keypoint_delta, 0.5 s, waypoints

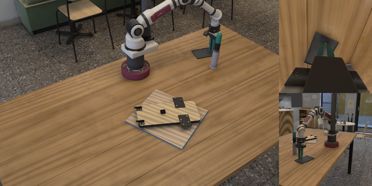R 462 1017 1612, 6 100 5, 59 0 -80, 11. Camera 1045, 0 65 76, 100 0 0

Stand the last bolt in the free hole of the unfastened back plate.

R499515499500499499501499499
